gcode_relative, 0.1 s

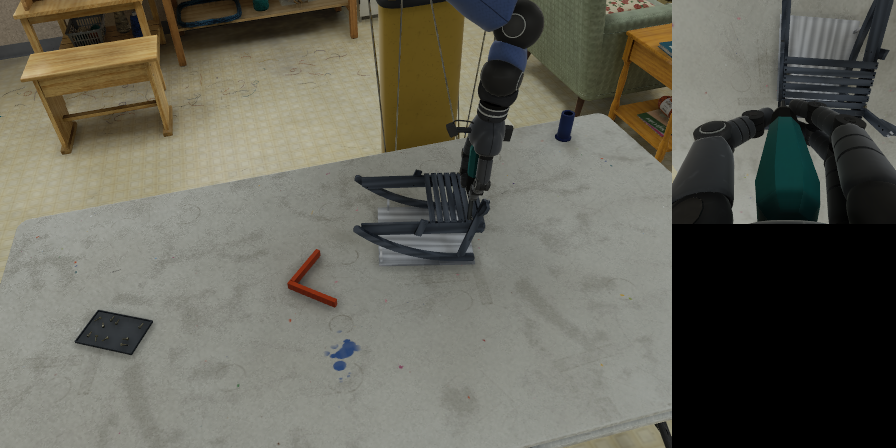R 934 -257 232, -4 -11 -99, -96 26 1, 18, tips 0 -24 176, 15 16 177, -15 18 177. Base. Camera 1867 -725 1038, -74 12 -66, 22 97 -7

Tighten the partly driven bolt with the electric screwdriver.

G91 G1 X0.0 Y0.0 Z0.0 A0.0 B0.0 C0.0 S2.8
